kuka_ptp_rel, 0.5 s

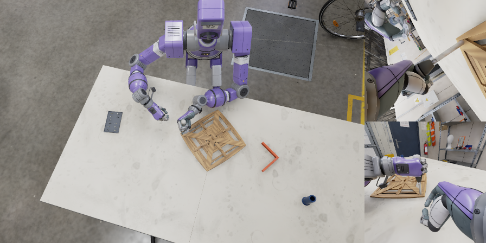R joints 27 50 10 115 87 -72 6, 422 -240 82, -19 54 -82, 94 34 0, 0, tips 18 36 107, 18 58 108, 6 43 74, -10 40 66. L joints 65 8 -61 103 -24 -44 -35, 578 -129 143, 99 9 -9, -9 100 4, 0, tips 36 -63 103, 20 -36 69, 5 -35 68, -9 -33 63. Torso joints 354. Base. Camera 1170 -88 1689, -40 -4 -92, -1 100 -3

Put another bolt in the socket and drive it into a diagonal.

R: PTP_REL {A1 -7.56, A2 1.36, A3 10.53, A4 -2.57, A5 -0.81, A6 1.37, A7 -2.93}
L: PTP_REL {A1 -3.92, A2 2.18, A3 4.72, A4 2.27, A5 -1.07, A6 5.66, A7 5.81}
